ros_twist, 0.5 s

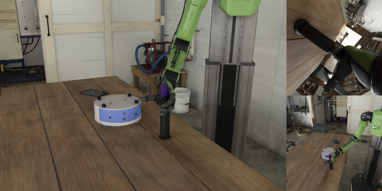R 560 -339 150, 76 -64 -12, 62 77 -16, 96, tips 15 -13 123, 21 106 124, 4 107 125, -13 107 122. Base. Camera 1537 -188 508, -94 -18 -31, -18 98 -1

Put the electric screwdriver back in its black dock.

twist: {linear: {x: -0.056, y: 0.053, z: 0.000}, angular: {x: 0.06, y: -0.06, z: 0.07}}
gripper: {position: 0.096}
thumb: {thumb_x: 0.000, thumb_y: 0.000, thumb_z: 0.000}
index: {index_x: 0.000, index_y: 0.000, index_z: 0.000}
middle: {middle_x: 0.000, middle_y: 0.000, middle_z: 0.000}
ring: {ring_x: 0.000, ring_y: 0.000, ring_z: 0.000}
cmd_vel: {linear: {x: 0.000, y: 0.000}, angular: {z: 0.000}}
